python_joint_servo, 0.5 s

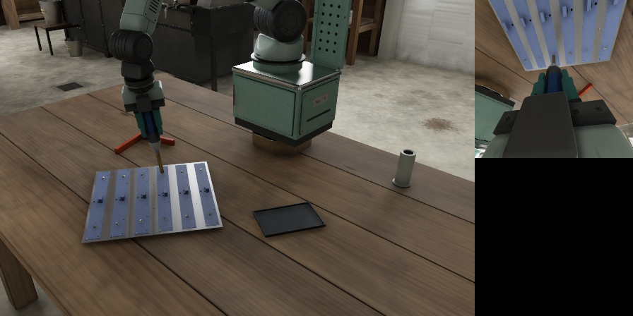R joints 21 42 19 109 -22 41 -42, 426 -91 152, -15 -2 -99, 80 -59 -11, 31. Camera 975 748 609, -63 -61 -48, -70 72 0
arm.servo_j([0.367, 0.737, 0.324, 1.901, -0.391, 0.721, -0.736])
arm.gripper.move(0.031)

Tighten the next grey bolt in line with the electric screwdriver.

arm.servo_j([0.402, 0.686, 0.329, 2.000, -0.399, 0.602, -0.740])
arm.gripper.move(0.000)
